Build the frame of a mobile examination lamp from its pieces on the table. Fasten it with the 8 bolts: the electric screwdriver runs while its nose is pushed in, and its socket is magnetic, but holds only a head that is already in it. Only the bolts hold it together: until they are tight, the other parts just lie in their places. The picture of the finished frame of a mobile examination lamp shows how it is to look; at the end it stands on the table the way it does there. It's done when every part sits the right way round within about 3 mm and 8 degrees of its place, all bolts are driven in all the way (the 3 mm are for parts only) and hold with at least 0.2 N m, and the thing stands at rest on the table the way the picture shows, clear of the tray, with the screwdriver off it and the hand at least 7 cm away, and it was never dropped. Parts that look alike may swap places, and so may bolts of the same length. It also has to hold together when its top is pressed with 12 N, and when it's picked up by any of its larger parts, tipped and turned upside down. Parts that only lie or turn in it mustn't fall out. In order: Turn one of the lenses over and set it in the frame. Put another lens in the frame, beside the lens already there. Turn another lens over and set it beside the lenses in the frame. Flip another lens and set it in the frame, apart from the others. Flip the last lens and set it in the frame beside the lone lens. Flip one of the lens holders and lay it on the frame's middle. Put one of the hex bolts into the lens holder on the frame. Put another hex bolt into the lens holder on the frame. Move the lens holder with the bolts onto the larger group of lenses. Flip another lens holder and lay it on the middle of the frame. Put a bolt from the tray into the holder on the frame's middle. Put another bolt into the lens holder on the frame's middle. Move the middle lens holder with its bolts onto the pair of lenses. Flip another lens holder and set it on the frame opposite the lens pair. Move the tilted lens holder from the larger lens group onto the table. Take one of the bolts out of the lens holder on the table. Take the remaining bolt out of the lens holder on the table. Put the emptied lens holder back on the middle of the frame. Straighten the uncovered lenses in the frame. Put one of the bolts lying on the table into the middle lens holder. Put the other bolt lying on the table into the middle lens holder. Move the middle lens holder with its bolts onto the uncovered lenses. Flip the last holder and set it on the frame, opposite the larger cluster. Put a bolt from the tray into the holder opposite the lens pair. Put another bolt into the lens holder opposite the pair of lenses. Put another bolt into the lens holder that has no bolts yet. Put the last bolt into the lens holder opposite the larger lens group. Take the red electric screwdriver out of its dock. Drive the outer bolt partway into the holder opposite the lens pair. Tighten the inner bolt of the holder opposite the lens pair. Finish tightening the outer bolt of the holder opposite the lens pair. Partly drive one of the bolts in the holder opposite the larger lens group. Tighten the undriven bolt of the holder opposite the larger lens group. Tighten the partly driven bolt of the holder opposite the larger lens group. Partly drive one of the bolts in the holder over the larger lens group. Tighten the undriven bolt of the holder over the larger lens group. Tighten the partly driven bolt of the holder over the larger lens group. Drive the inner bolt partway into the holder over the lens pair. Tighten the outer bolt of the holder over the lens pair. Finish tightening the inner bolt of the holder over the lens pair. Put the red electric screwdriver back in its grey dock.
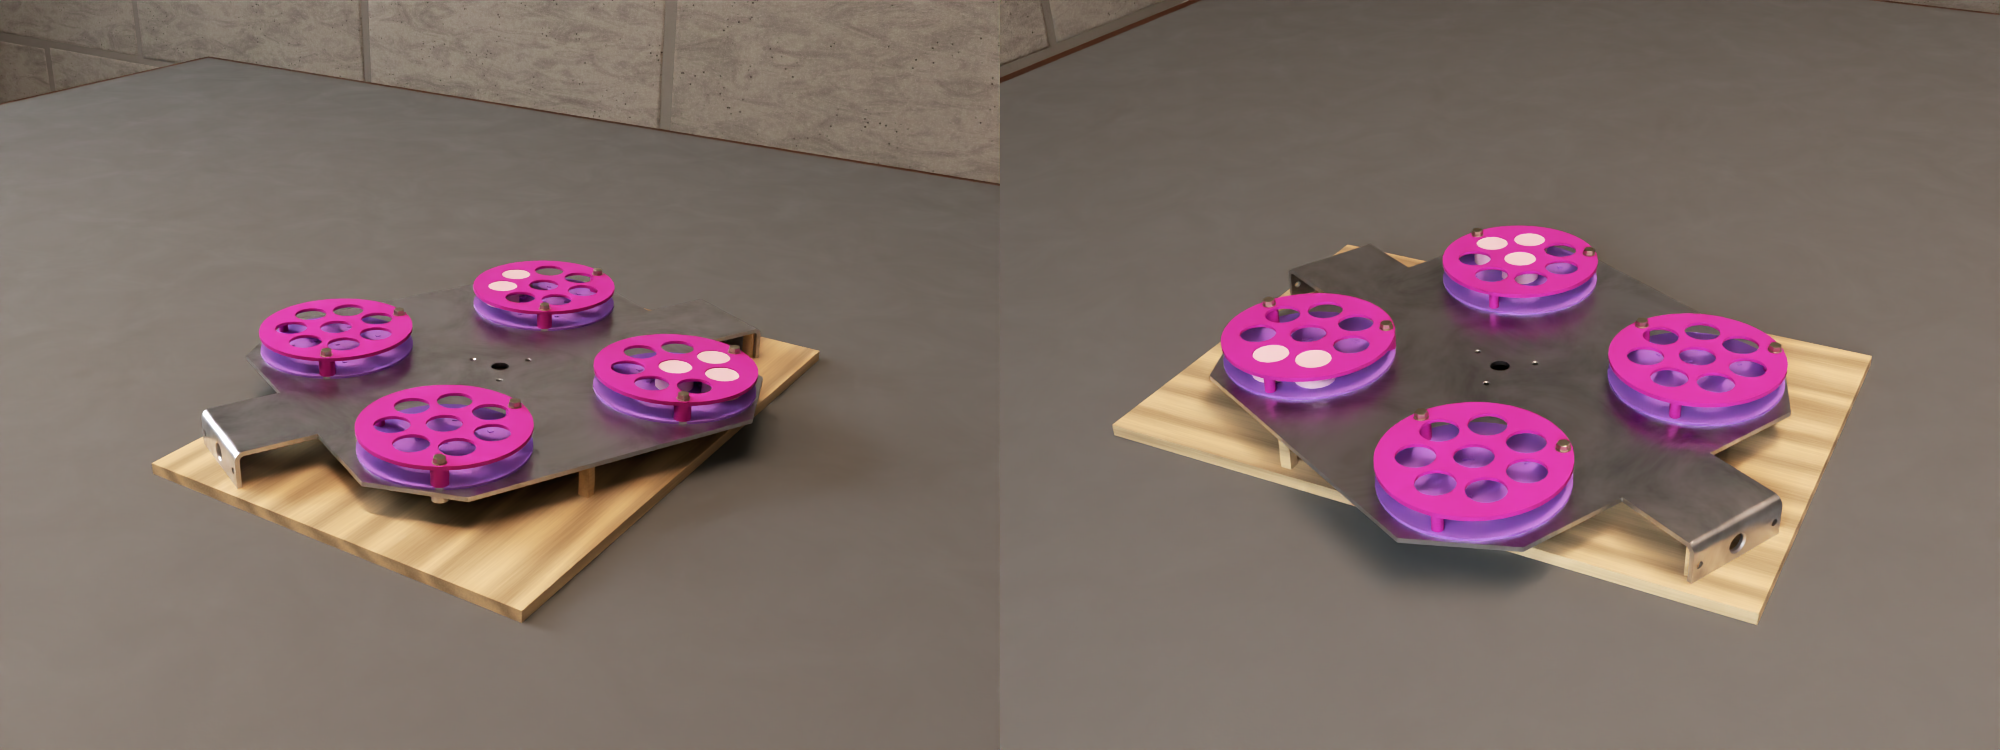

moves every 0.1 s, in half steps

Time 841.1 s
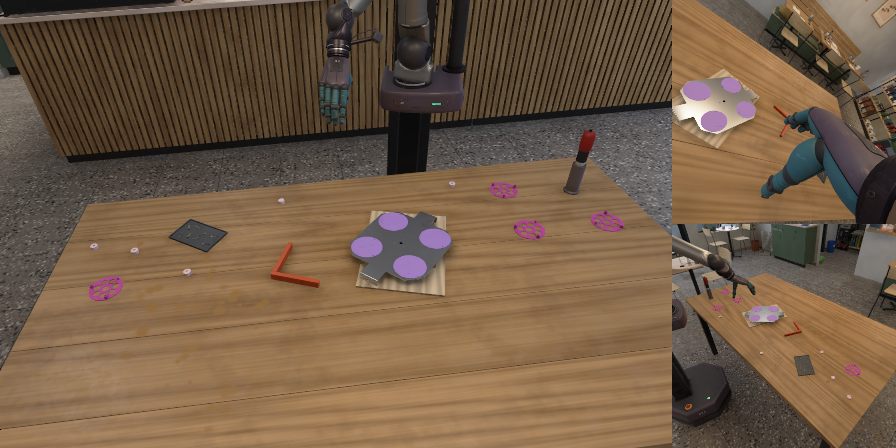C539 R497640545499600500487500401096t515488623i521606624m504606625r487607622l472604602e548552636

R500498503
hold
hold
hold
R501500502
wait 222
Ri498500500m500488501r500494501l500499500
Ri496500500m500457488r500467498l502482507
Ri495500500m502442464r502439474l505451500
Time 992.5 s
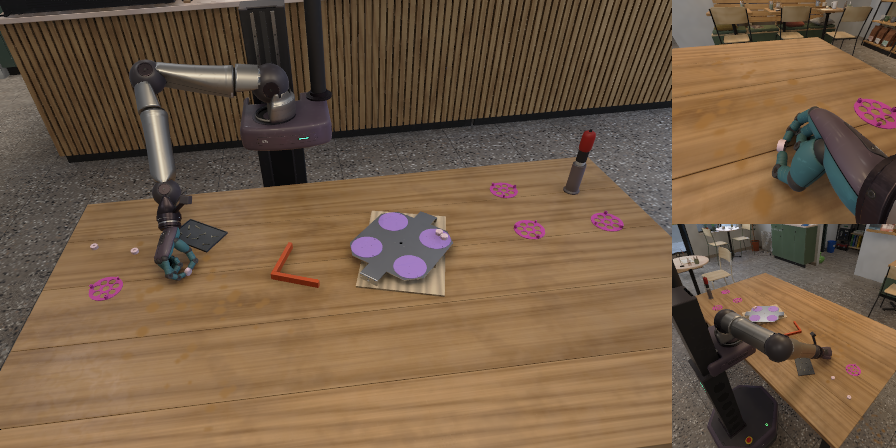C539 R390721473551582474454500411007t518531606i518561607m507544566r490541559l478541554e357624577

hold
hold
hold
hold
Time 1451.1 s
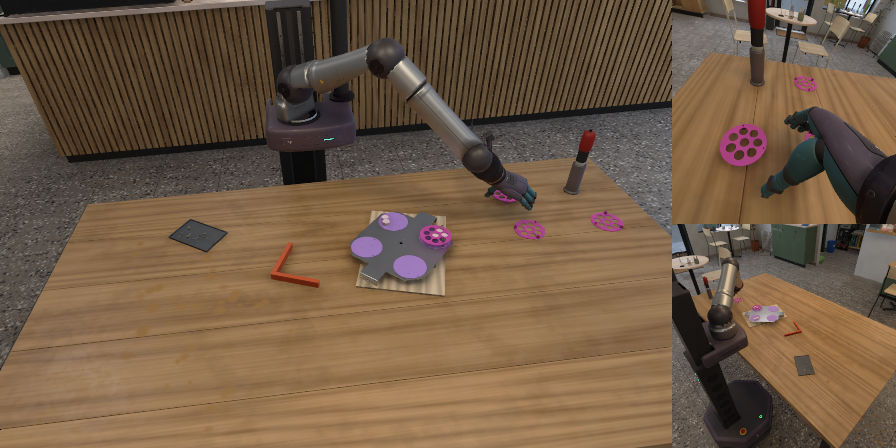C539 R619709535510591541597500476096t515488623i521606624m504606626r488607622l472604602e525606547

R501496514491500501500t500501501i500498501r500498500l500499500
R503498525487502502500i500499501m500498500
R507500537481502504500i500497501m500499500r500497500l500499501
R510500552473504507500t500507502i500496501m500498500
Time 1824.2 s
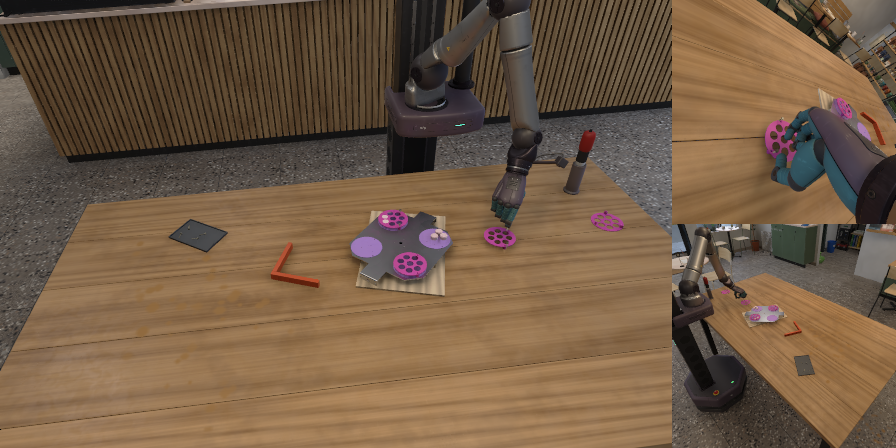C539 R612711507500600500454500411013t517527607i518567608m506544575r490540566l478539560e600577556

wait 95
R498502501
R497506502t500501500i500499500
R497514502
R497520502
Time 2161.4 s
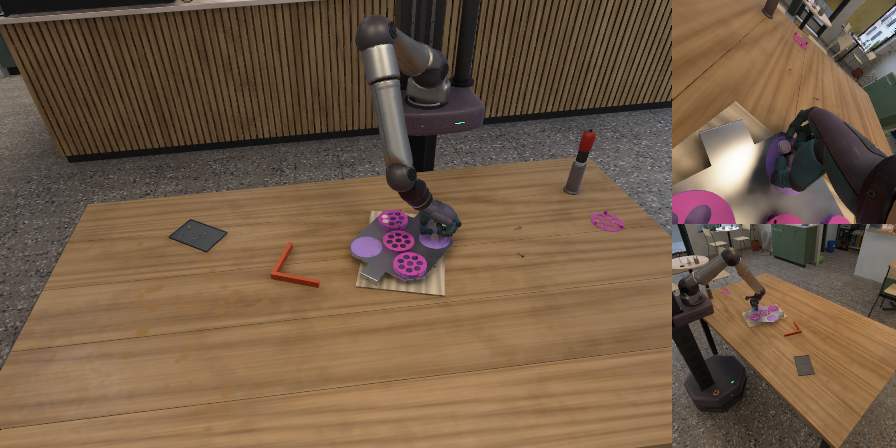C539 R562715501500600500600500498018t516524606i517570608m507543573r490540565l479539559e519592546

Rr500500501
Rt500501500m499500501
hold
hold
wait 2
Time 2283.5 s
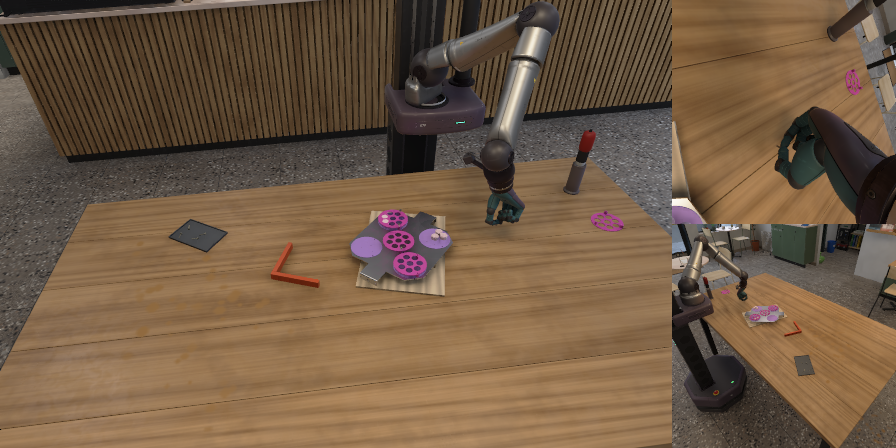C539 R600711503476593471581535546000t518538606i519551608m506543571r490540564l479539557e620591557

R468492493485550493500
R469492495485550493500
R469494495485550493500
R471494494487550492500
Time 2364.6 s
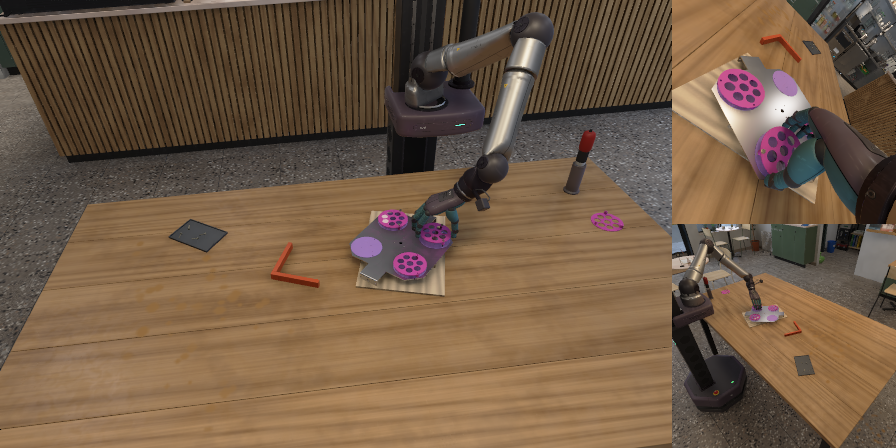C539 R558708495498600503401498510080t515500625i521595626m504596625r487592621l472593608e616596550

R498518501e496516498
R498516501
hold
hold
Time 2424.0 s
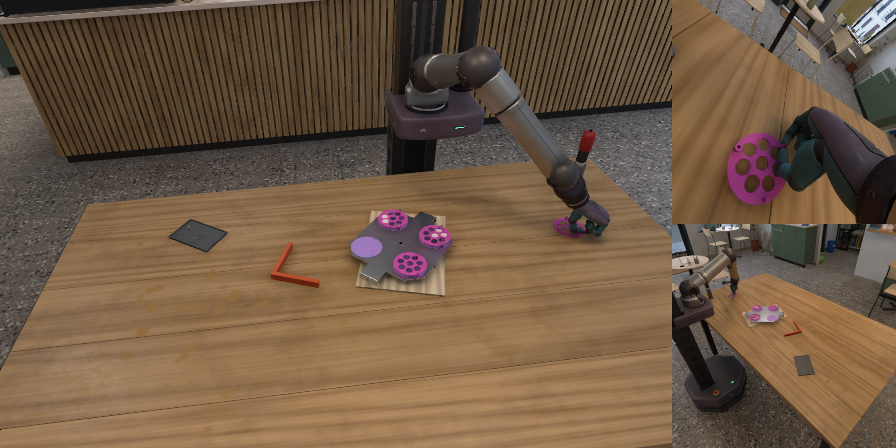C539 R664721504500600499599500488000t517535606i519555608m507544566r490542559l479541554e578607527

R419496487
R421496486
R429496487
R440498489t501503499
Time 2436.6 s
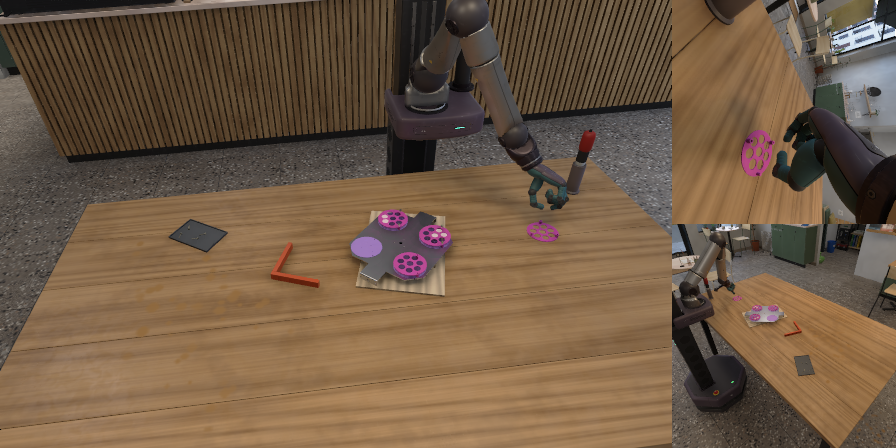C539 R639705512493587451599500485007t518531607i518563608m506544574r490540566l479539559e573581543

hold
hold
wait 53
R500500503497500500500
R499506506493500500500
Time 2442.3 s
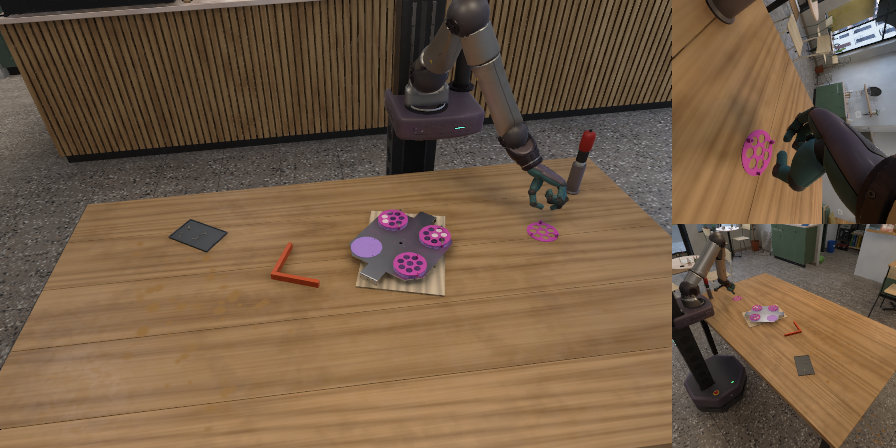C539 R639705512493587450599500485007t518531607i518563608m506544574r490540566l479539559e573581543

R501518512485500503500
R502532516474500504500
R502544520466500505500
R501550522464500504500
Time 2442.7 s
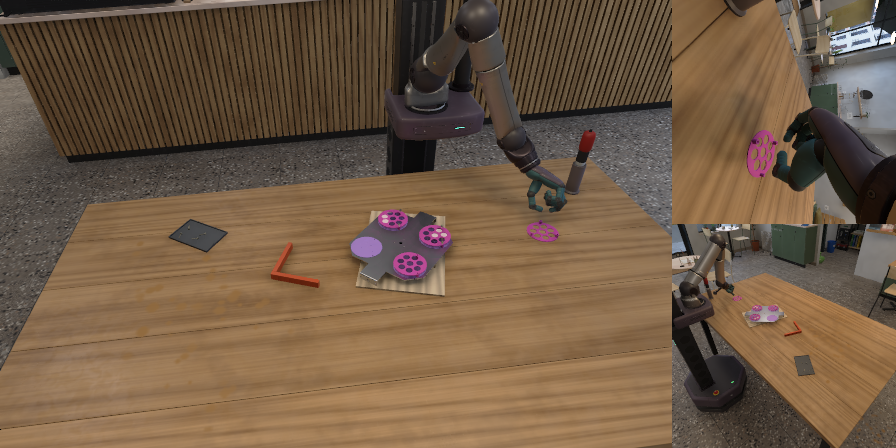C539 R639709513491580441599500485007t518531607i518563608m506544574r490540566l479539559e580585541

R500550520469500505500
R499546516478500504500
R497540510487500502500
R496530505
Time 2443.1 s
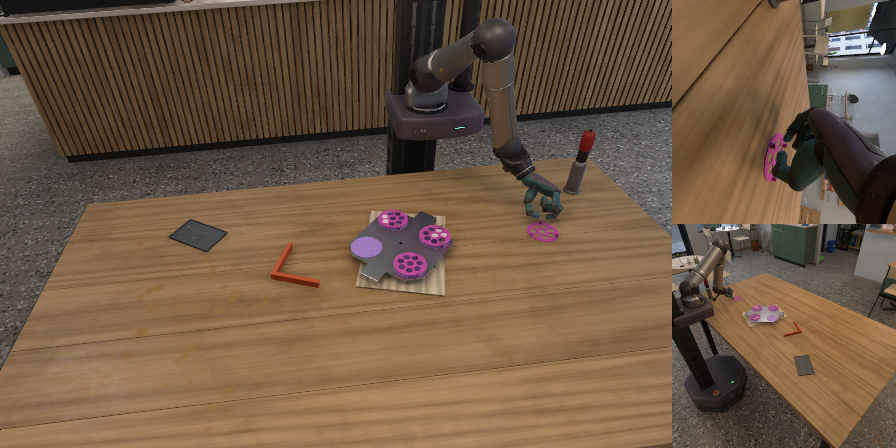C539 R639717515490571431599500486007t518531607i518563608m506544574r490540566l479539559e589595536

R497522502
hold
R500508503
hold
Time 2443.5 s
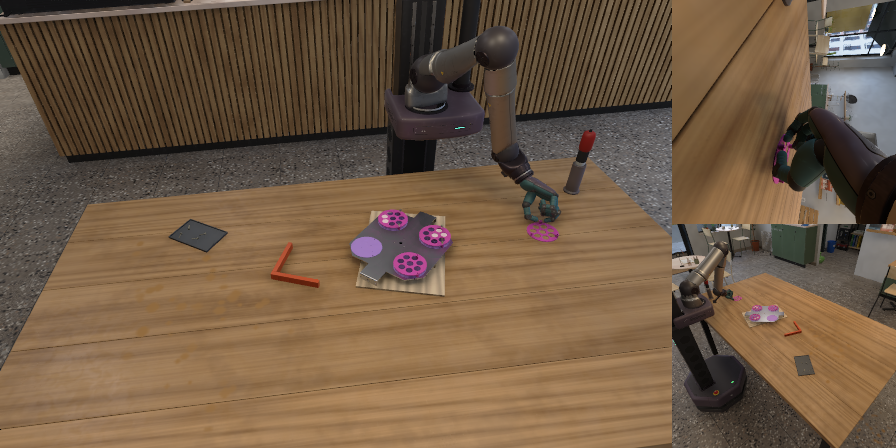C539 R639720515489571430599500485007t518531607i518563608m506544574r490540566l479539559e591598535

hold
hold
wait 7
Rt500505500i501495500
hold
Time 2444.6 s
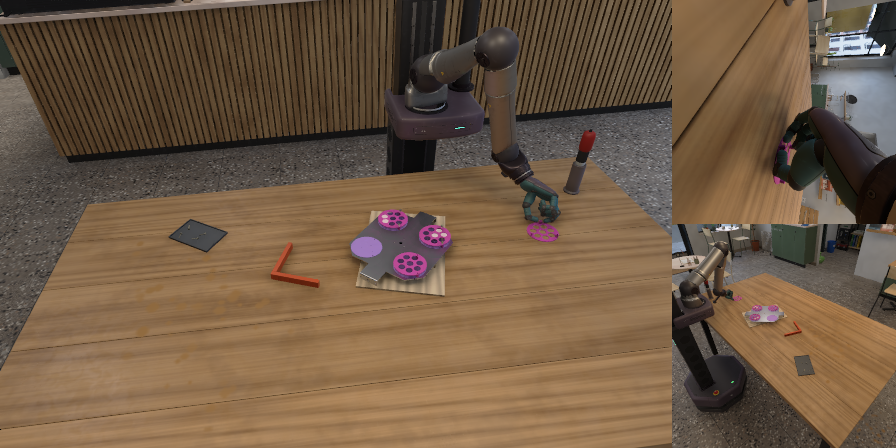C539 R639720516490571430599500486003t518534607i518560608m506544574r490540566l479539559e591599535

Rt500503500i501495500
Rt500497500i500499500
Rt500499499i500498499m500500499r500500499
Rt500502498i500497498m500500497r500500497l500500498
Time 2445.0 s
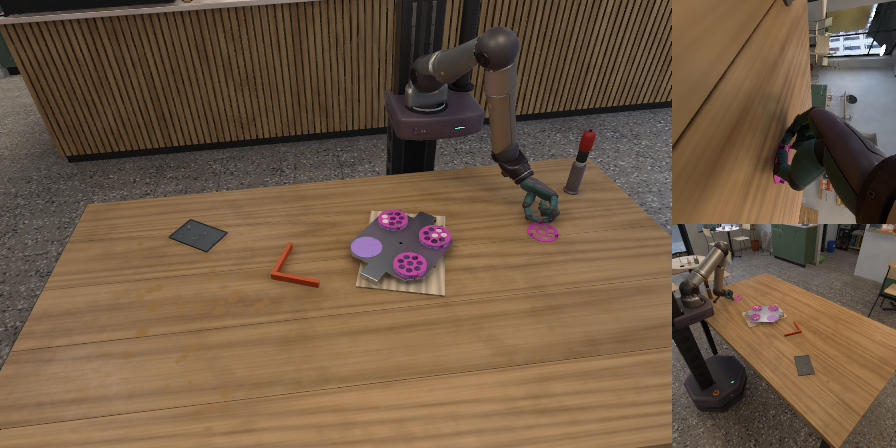C539 R639720516490571430599500486001t518534606i519557608m506544573r490540565l479539559e591599535

hold
Ri500498499m500500497r500500497l500500497
Rt500502500i500498500m500500497r500500497
Rm500500497l501501498
Rm500500497r499501498l500501498
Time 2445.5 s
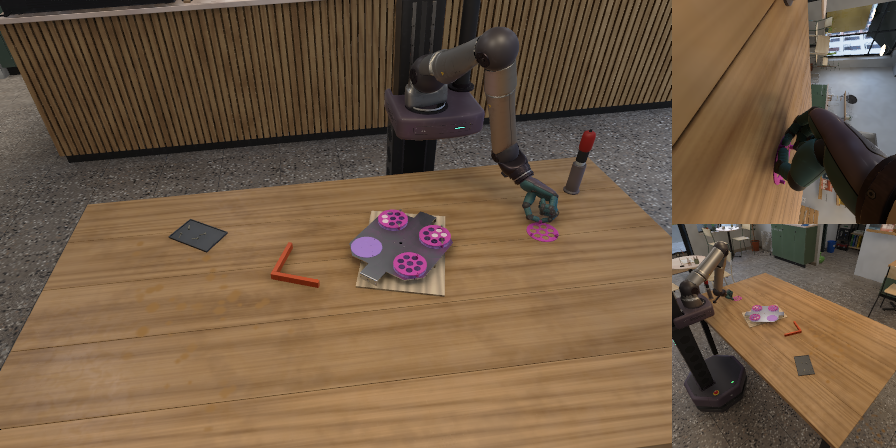C539 R639720516490571430599500486000t518536606i519555607m507544569r491540561l479540555e591599535

Rt500503499i500497499
hold
Rr500501499
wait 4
R497496500502500499500
R497494500506500498500
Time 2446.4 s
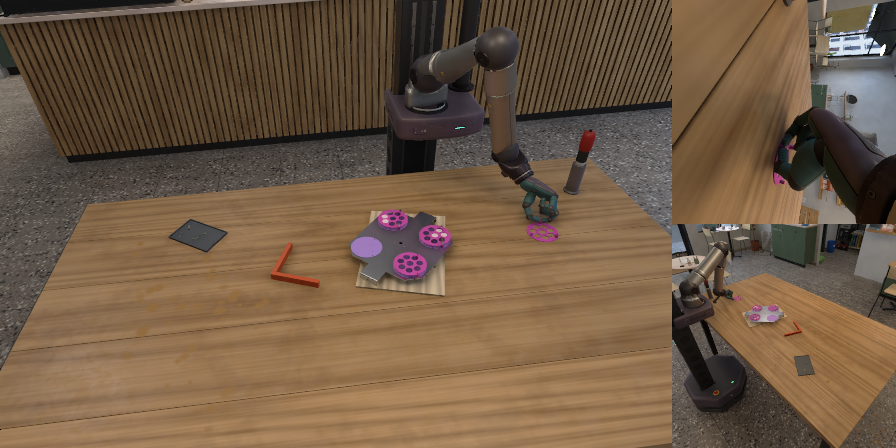C539 R639720516490571430599500486000t518536606i519555608m507544567r490542559l478541554e591598535

R497486500513500498500
R497478500522500496500
R498472497531500495500
R498468497538500495500
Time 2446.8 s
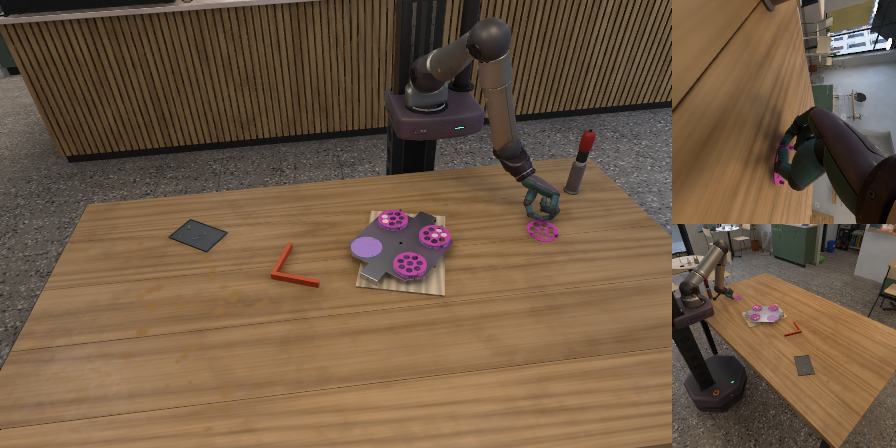C539 R639718515491577437599500486000t518536606i519555608m507544567r490542559l478541554e586594536

R498464494545500494500i501497498
R498462494547500493500
R497462492550500494500
R495464494550500494500
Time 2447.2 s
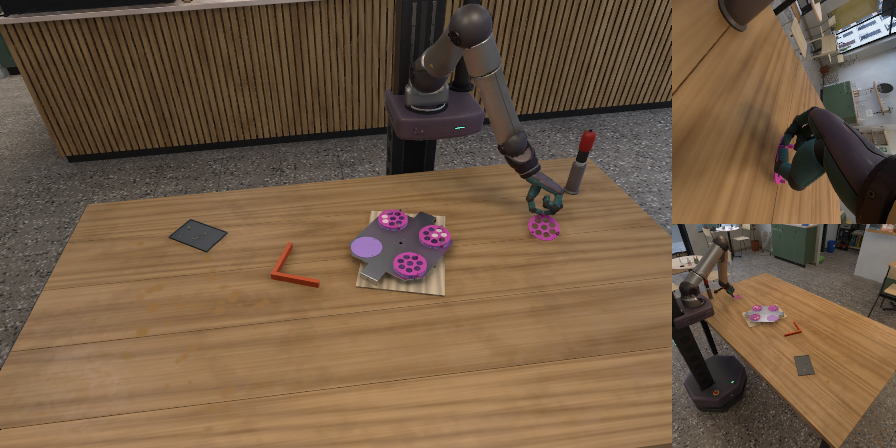C539 R639713515494592461599500485000t518536606i519555608m507544567r490542559l478541554e574586539

R496466491550500494500
R496468491549500492500
R496470491547500493500
R496472491547500493500
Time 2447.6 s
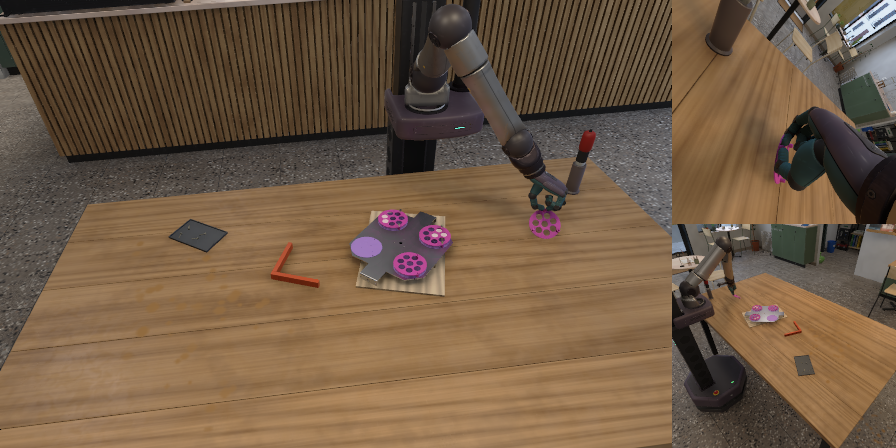C539 R639708514498599486599500485000t518536606i519555608m507544567r490542559l478541554e562586538

R495474489547500493500
R496476488549500492500
R496478488549500492500
R496478488549500492500e478538476
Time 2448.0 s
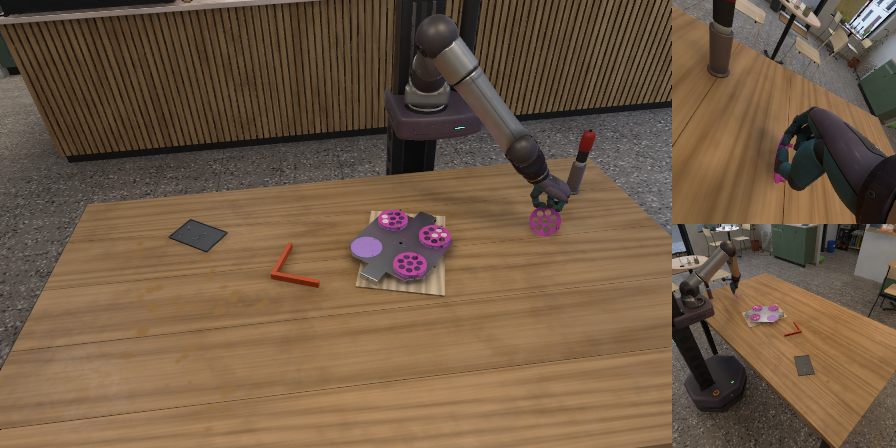C539 R639705514501600509599500485000t518536606i519555608m507544567r490542559l478541554e554590535

R495480486549500492500
R497482485549500492500
R497488485549500492500
R497490485548500495500
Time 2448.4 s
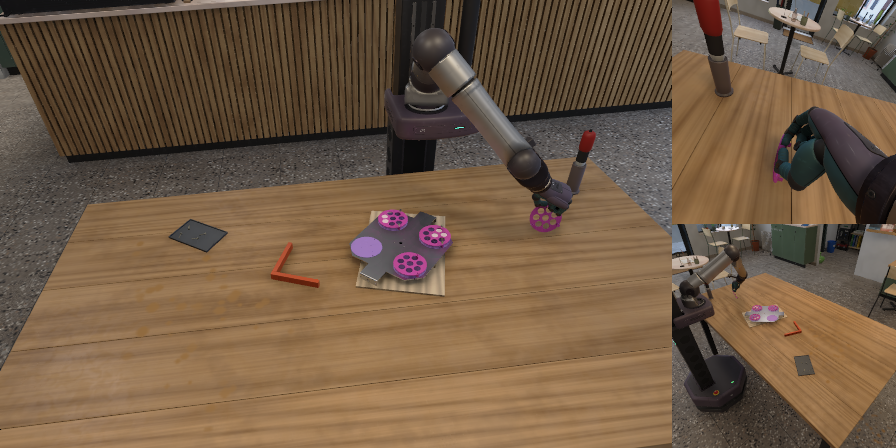C539 R639702512506593537599500485000t518536606i519555607m507544567r490542559l478541554e552597532

R495494484548500495500t501503499
R495496484547500493500
R495500484549500492500
R495502484549500492500
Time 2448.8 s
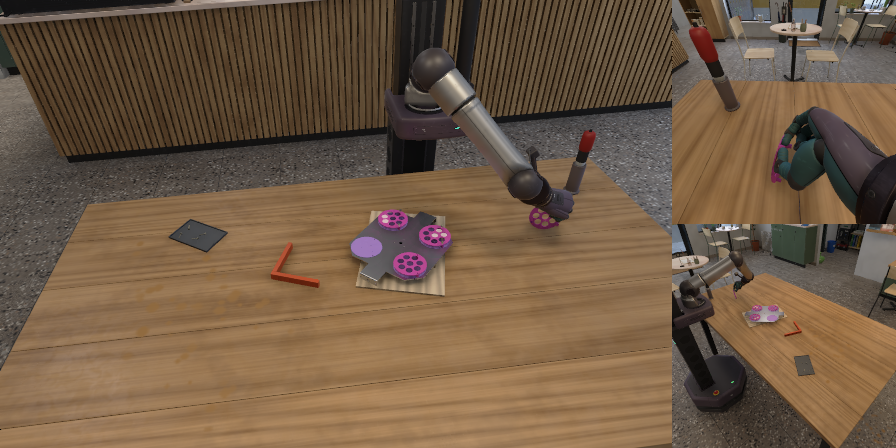C539 R638702510509580560599500485000t518536606i519555607m507544567r490542559l478541554e553607527

R495506484547500493500
R495508484547500493500
R497512482548500495500
R496514481550500494500
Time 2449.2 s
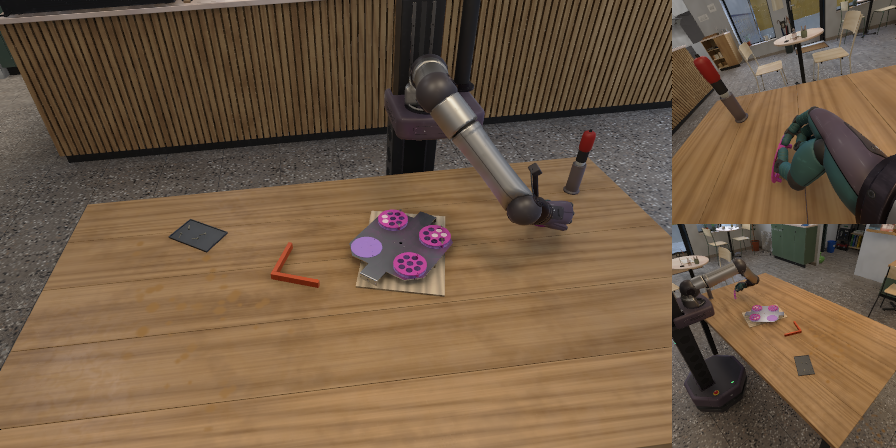C539 R638702508512564576599500485000t518536606i519555607m507544567r490542559l478541554e555619522

R496518481547498493500
R494520482545500494500
R495520486538500495500
R496518491529500496500
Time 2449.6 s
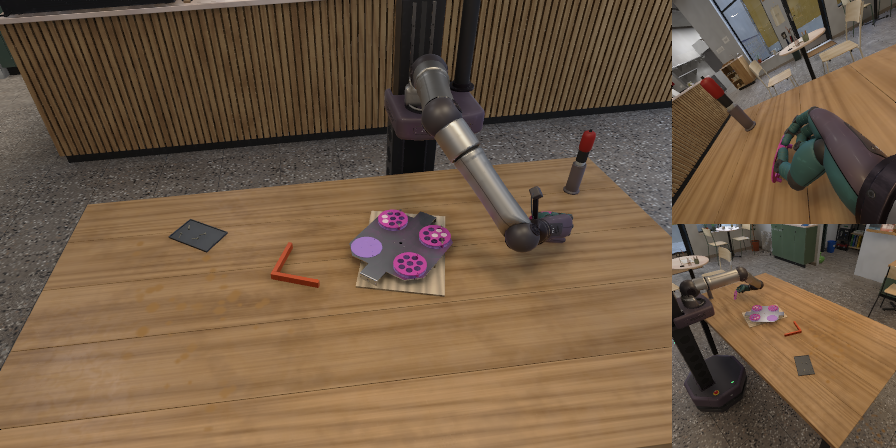C539 R638705505514541590599500485000t518536606i519555607m507544567r490542559l478541554e559635520

R496514495520500498500
R499510498
R498508501
hold
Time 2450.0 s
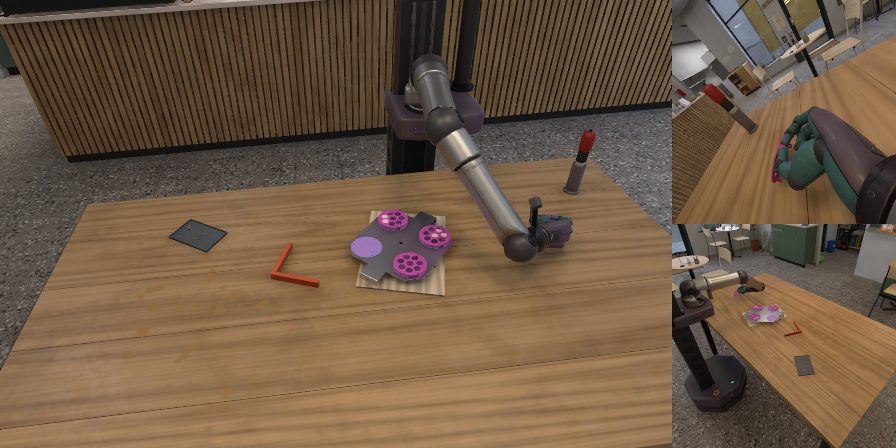C539 R638706504514534593599500485000t519536606i519555607m507544567r490542559l478541554e561641519

hold
hold
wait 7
Ri500497499
Rt500505498i501495498m500501498r500501499l500500499
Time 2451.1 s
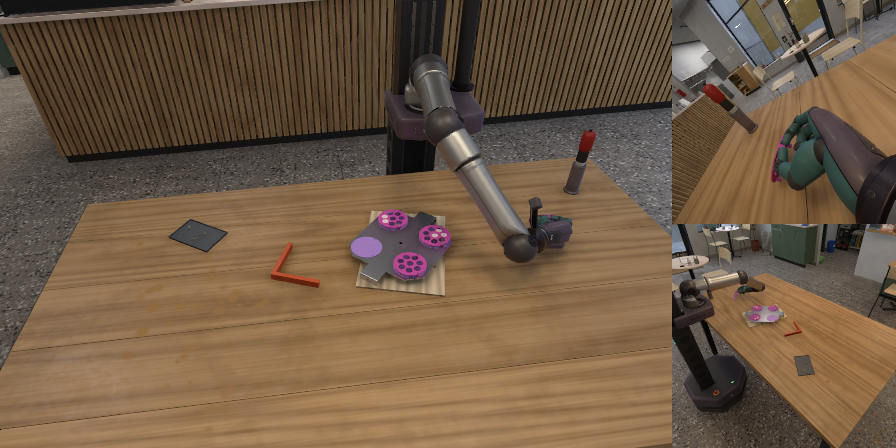C539 R638706504514534593599500485000t519536606i519554607m507544567r490542559l478541554e561641519

Rt500504498i501496498
Rt500501499i500499499m500499500r500500499
Rt500499500i499501500m500499502r500499501l500500501
R498504504494500499500t500497500i499503500
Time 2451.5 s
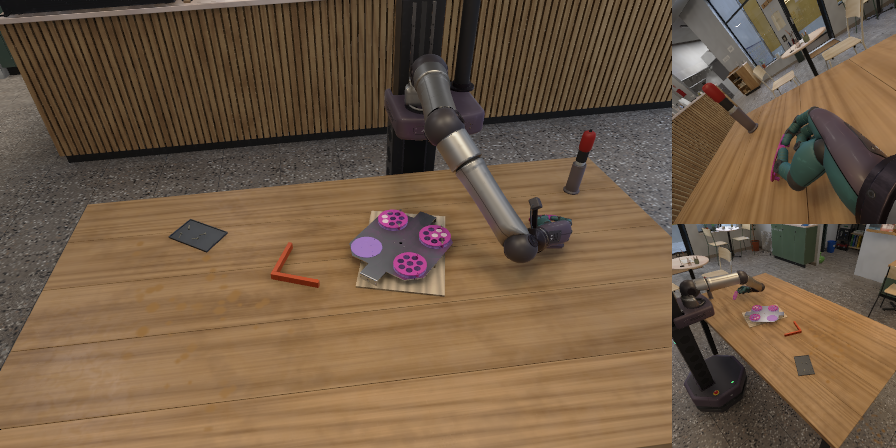C539 R638706505514534593599501485000t518536606i519555607m507543567r490542559l478541554e561641519

R498510504490500500500t500499500i500501500
R497516500484500502500t500498500i500502500
R497520492475500503500i500504500m500500502r500500502l501500501
R497520485468500503500
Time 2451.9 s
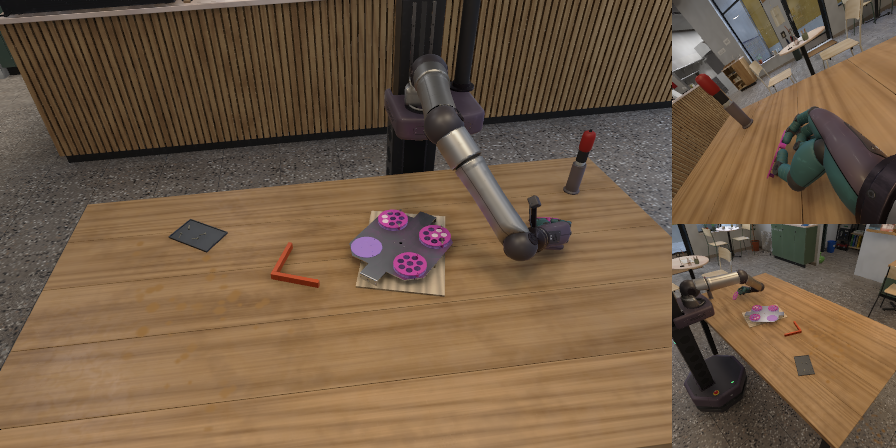C539 R638710504513543589599500485003t518533606i519559607m507543568r490541560l478541555e561640519

R497520482462500505500m500500503r500500502l500500502
R497522482457500506500i499502501m500500504r500500502
R497522485455500506500t499499501m500500504r500500502l500500502
R495522486453500507500r500500502
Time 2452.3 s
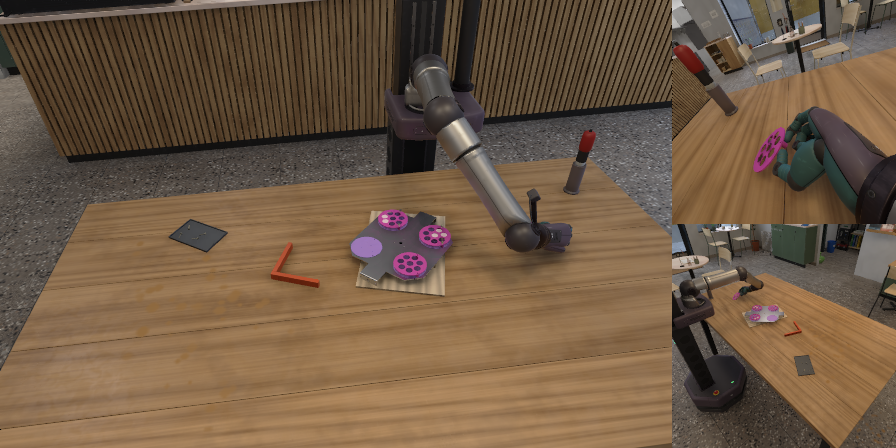C539 R637714501511562578599500485005t518533606i518562608m507543573r490541563l478540557e560634520

R496522488452500505500m500500502r500500502l500500502
R496522491453500507500r500500502
R497522492452500505500r500499502l501499502
R498520494455500506500
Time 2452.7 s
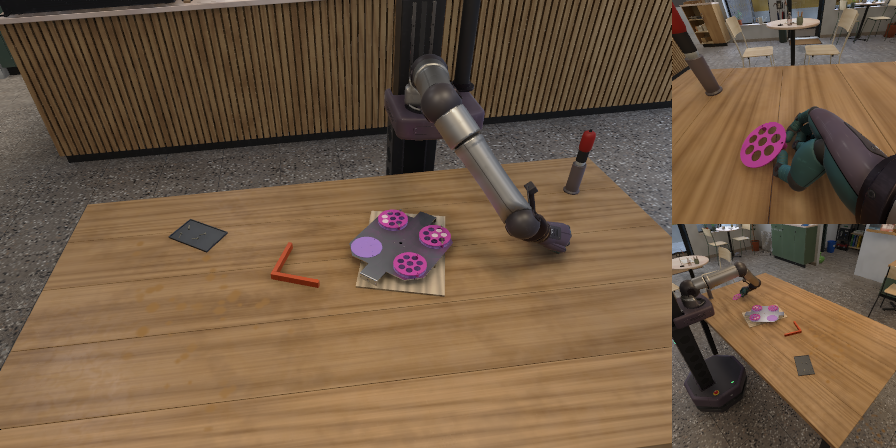C539 R637718498509580560599500485005t517532607i518562608m507543574r490541565l478540559e558626521

R498518494457500506500t500499500i500501500l501499501
R498516494465500506500
R497512492472500503500t500496500i499503500
R497506490
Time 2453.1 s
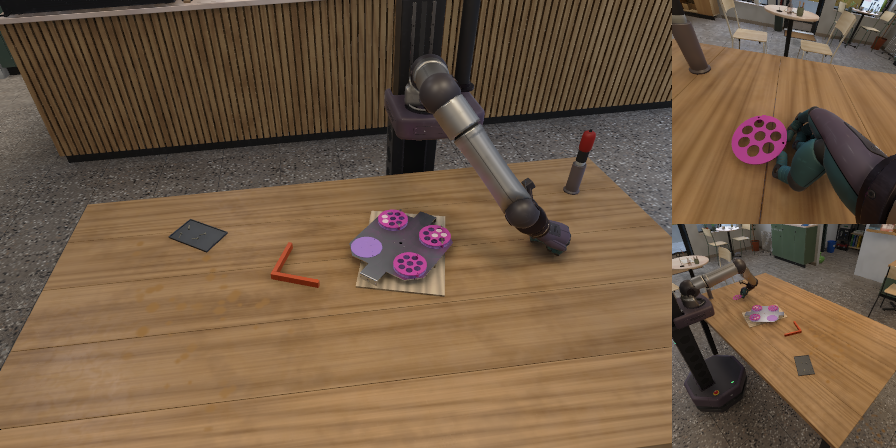C539 R636721496506590544599500485009t517530607i518564608m507543574r490540566l479539560e557620522

R497502485t500495501i500504500
R497500482t500497500
R496500481t500496500i500504500
R495498479
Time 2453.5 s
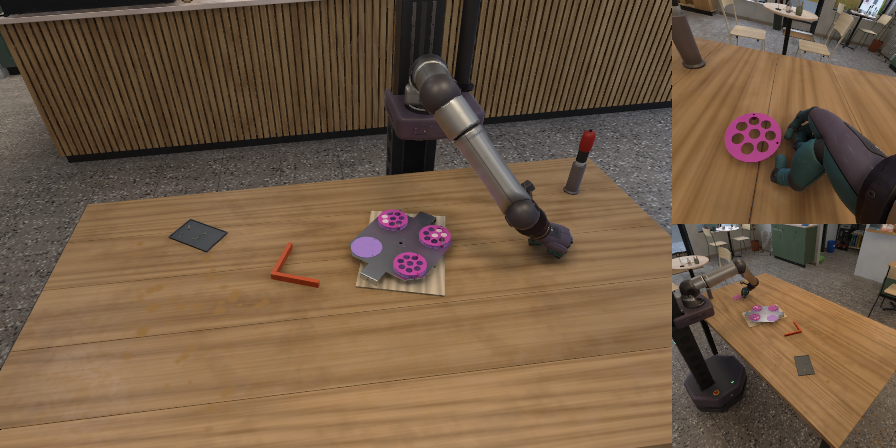C539 R636722493506591542599500486016t517525607i517568608m507543574r490540566l479539560e557620522

R495498476t499496500i499504500
R494498475
R494498475t499497499i499504499
R495498476
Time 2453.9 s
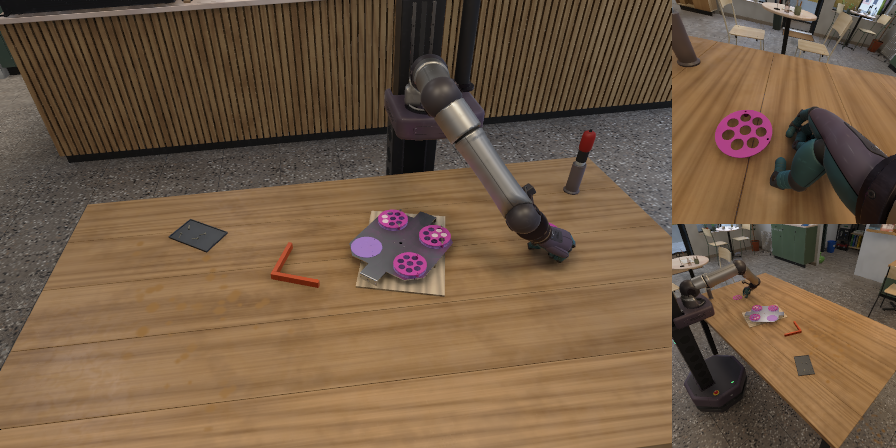C539 R635722490506591542599500486021t516522607i517572608m507543574r490540566l479539560e558622521

R495498476t500498500i500502500
R498498480i500501500
R495498484
R497498490t500499500
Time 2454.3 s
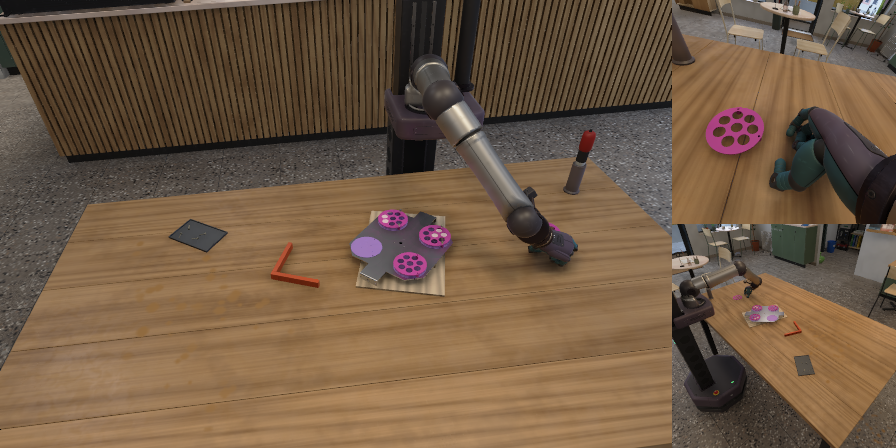C539 R635722486506590542599500486024t517520606i516574607m507543574r490540566l479539560e559624521

hold
hold
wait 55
R498496501
R498490501
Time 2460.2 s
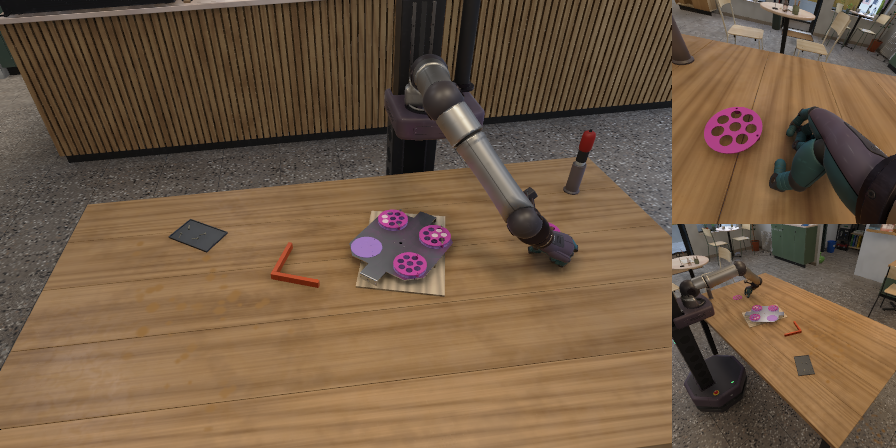C539 R635722485506591542599500486025t517519606i516574607m507543574r490540566l479539560e559624521

R500478503
R500464503
R500450503
R498442501
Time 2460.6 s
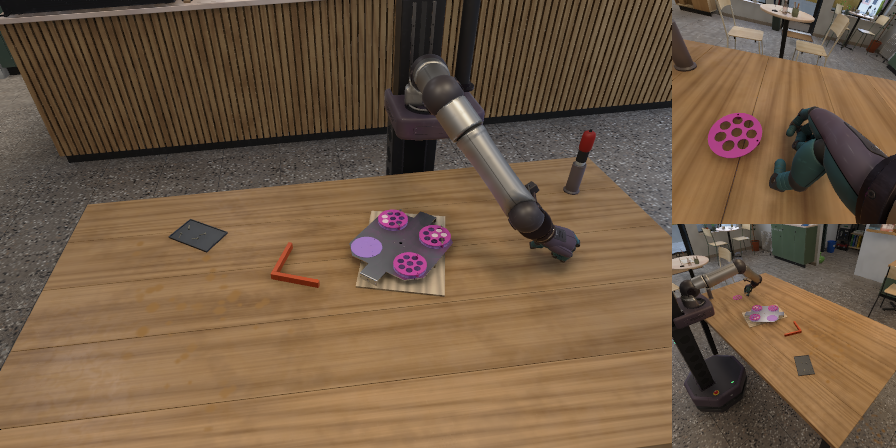C539 R635716486506591542599500485025t517519606i516574607m507543574r490540566l479539560e559621521

R498444501
R497452500
R498466501
hold
